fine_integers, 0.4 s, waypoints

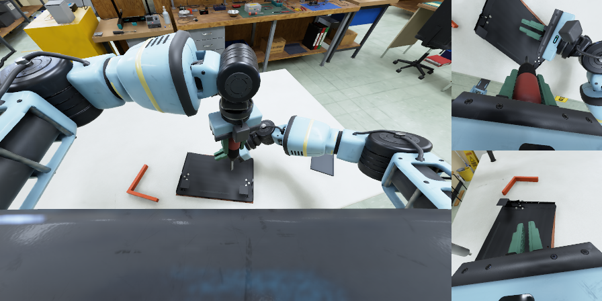R 468 31 854, -18 86 -48, 97 22 4, 9. L 397 -22 1019, -1 0 -100, 34 -94 0, 36. Base. Head 0 56. Camera 151 0 1365, 56 0 -83, 0 -100 0
46788,3066,85402,-13433,-17216,-8411,916,39669,-2175,101857,30945,5412,-210,3610,0,0,0,-15,9779

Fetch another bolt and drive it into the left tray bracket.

48660,3942,84780,-10925,-19002,-6121,958,33761,-8836,97311,31358,-1078,-202,18,-18,16,0,-12,9778
